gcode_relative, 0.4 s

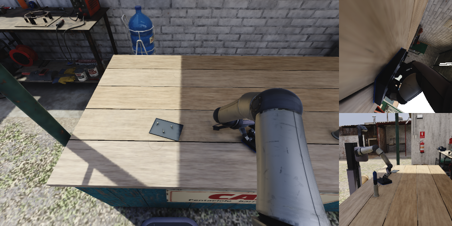R 464 -381 27, -65 -53 -55, 63 -78 0, 9, tips 14 25 90, 15 55 91, 5 37 57, -9 34 52. Base. Head 0 50. Camera 128 -1 607, 64 0 -77, 0 -100 0

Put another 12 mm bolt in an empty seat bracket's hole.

G91 G1 X2.4 Y1.3 Z5.8 A1.6 B-1.9 C0.0 S12.0
M100 (thumb) -0.3 1.7 0.0
M100 (index) -0.3 -1.7 0.7
M100 (middle) 0.0 -2.0 2.0
M100 (ring) 0.0 1.1 0.8
